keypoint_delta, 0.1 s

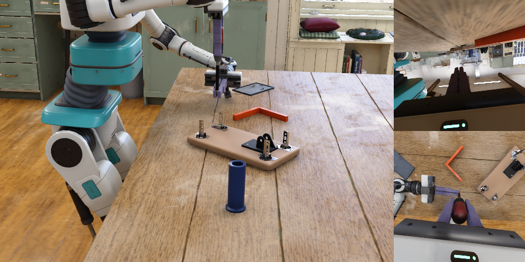R 74 385 1701, 3 100 -1, -18 0 -98, 33. L 74 533 1712, -18 9 -98, 98 0 -18, 3. Base. Camera 619, 0 36 93, 100 -1 0

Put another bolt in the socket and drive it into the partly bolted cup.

R500500501494501468506500532 L500498499504500500496501502 B500500500
